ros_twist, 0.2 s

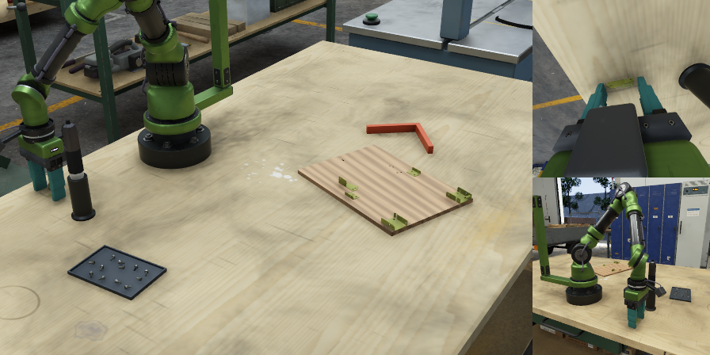R -85 -299 775, 0 0 -100, 100 -7 0, 57. Camera 1064 -1059 1503, -53 70 -48, 80 59 -2

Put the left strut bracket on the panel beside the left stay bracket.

twist: {linear: {x: 0.000, y: 0.000, z: 0.000}, angular: {x: 0.00, y: 0.00, z: 0.00}}
gripper: {position: 0.017}
